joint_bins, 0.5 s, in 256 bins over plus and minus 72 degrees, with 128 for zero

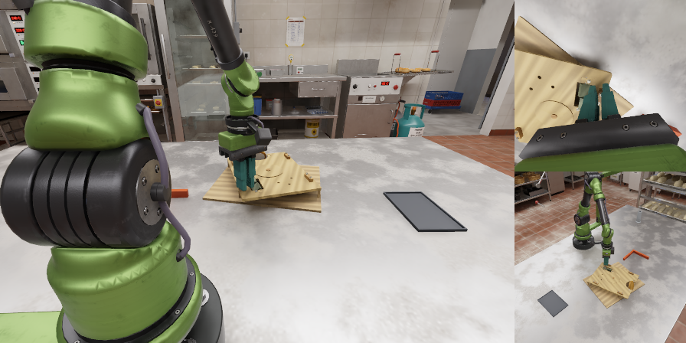R joints 4 18 -17 125 -4 44 -74, 312 -107 58, 0 -1 -100, -60 80 0, 11. Camera -174 -122 314, 90 -2 -43, -3 -100 -1

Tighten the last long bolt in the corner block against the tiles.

139 128 140 127 123 128 59 30
